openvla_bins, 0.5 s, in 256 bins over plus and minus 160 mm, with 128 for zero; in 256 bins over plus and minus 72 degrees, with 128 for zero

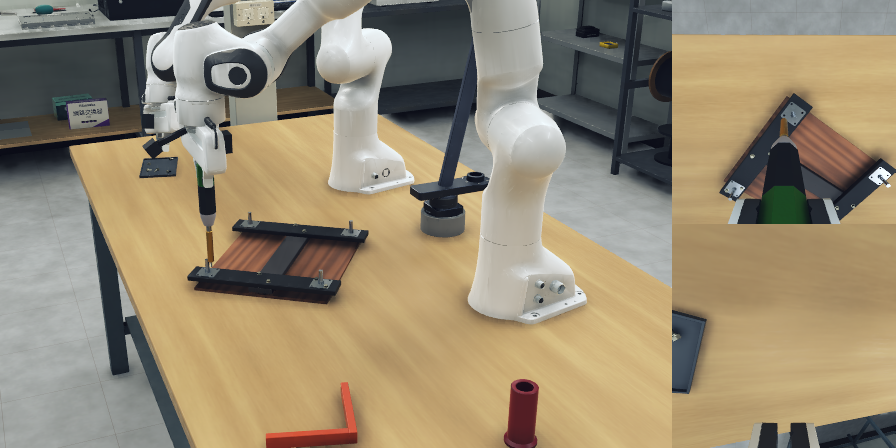R -441 -197 2249, -2 100 8, 50 8 -86, 8. L -247 -89 1650, -1 92 38, -38 -35 85, 30. Camera 789, -1 -92 -39

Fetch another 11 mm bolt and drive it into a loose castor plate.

94 123 194 156 82 114 29 128 128 128 128 128 128 1
